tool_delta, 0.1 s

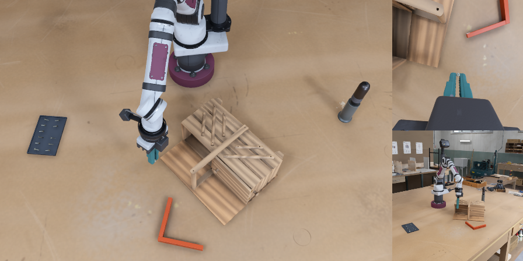R -133 943 446, -9 99 -5, -58 -10 -81, 6. Camera 1090, -1 87 49, 100 1 0

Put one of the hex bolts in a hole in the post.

R549483482503518507497
